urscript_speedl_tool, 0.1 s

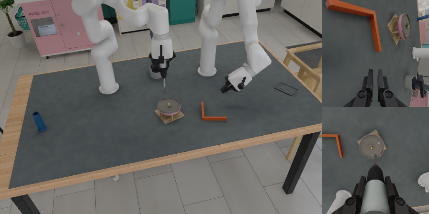R -32 759 1190, 1 100 0, -100 1 4, 34. L 308 986 1258, -78 61 -16, -63 -75 22, 8. Camera 1082, -4 66 75, 100 6 0

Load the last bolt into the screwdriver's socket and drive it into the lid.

speedl(in_tool([0.000, 0.000, 0.000, 0.00, 0.00, 0.00]), a=5) # right
rq_move(255) # right
speedl(in_tool([-0.025, -0.091, -0.102, 0.26, -0.08, -0.65]), a=5) # left
rq_move(228) # left
